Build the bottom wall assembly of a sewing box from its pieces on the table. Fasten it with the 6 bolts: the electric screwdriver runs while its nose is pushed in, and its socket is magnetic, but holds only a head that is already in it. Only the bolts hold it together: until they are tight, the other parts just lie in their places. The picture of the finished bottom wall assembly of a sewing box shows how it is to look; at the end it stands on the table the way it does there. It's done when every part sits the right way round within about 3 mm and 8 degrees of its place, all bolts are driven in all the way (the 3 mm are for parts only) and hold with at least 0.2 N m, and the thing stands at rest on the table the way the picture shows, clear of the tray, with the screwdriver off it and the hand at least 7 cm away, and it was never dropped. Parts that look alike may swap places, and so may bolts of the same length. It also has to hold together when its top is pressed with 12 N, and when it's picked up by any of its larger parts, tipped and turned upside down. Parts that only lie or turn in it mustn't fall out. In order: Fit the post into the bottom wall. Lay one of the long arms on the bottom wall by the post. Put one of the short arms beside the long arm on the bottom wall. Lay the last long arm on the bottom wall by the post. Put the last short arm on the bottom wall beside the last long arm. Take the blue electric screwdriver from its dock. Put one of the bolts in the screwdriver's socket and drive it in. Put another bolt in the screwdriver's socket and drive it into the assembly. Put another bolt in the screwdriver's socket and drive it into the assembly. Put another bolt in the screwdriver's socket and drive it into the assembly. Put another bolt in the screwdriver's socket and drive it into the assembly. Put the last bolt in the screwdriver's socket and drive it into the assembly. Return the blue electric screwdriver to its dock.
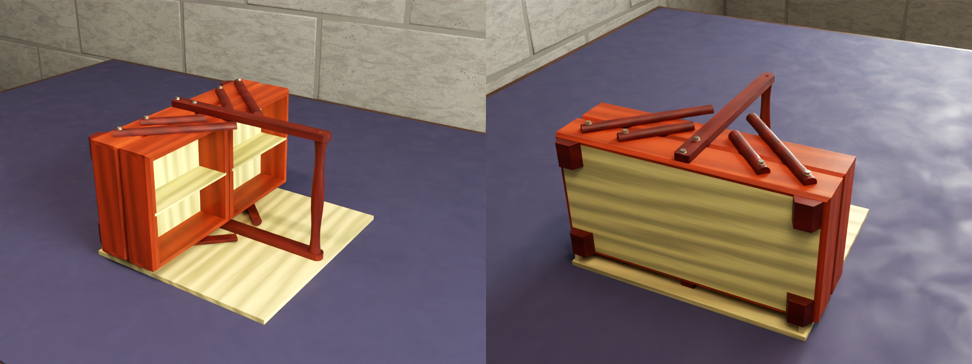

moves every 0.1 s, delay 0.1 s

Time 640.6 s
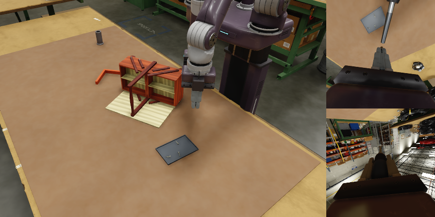C540 R529624444491513401600500491034e535547503 L526628410500600501600500491002e558521447

L500498510501500500500
L500498510
L501498508
L502498508
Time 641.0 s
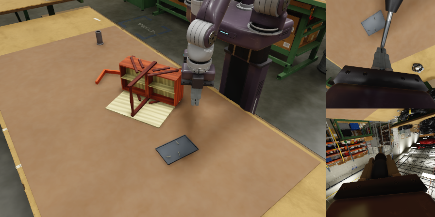C540 R529624444491513401600500491034e535547503 L526628412500600501600500491002e558521448

L501498508
L501499507
hold
hold
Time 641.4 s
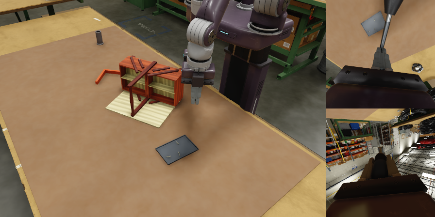C540 R529624445490513401600500490034e535548503 L526628414500600501600500491002e559520449

hold
L501499503
R501498498 L502499501
hold
